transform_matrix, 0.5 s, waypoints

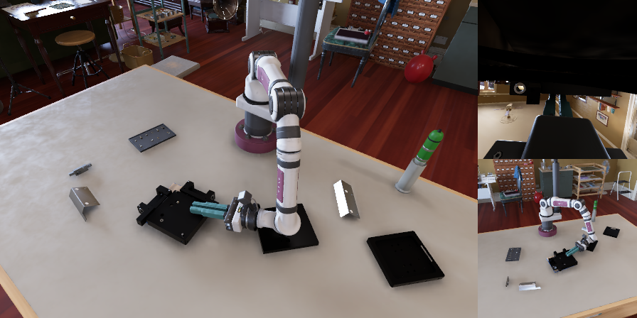R 397 66 47, 34 -93 -16, 94 34 1, 6. Camera 693 424 652, -59 -43 -68, -60 80 1
matrix: -0.049 0.940 0.337 0.397 0.152 0.341 -0.928 0.066 -0.987 0.006 -0.159 0.047; gripper: 0.006

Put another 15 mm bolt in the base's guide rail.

matrix: -0.049 0.940 0.337 0.398 0.152 0.341 -0.928 0.066 -0.987 0.006 -0.159 0.045; gripper: 0.000
